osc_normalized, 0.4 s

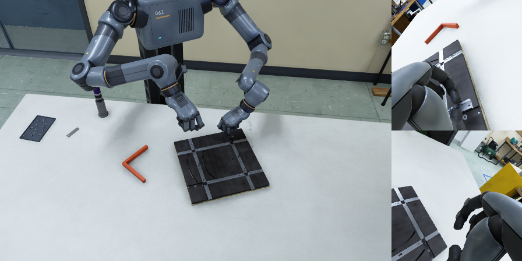R 611 -149 272, 0 0 -100, 95 32 0, 12, tips 18 26 108, 26 66 109, 6 44 75, -13 40 67. L 504 82 52, -5 1 -100, -4 100 1, 0, tips 17 -34 108, 25 -58 109, 6 -44 69, -13 -41 62. Base. Camera 1340 -446 1087, -63 28 -73, 41 91 0

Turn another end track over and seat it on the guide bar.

[0.000, 0.000, 0.000, 0.000, 0.000, 0.000, 0.73, 0.000, 0.000, 0.000, 0.000, 0.000, 0.000, 0.000, 0.000, 0.000, 0.000, 0.000, 0.000, -0.003, -0.002, -0.065, -0.001, -0.012, -0.007, 1.00, 0.000, 0.000, 0.000, 0.000, 0.000, 0.000, 0.000, 0.000, 0.000, 0.000, 0.000, 0.000, 0.000, 0.000, 0.000]
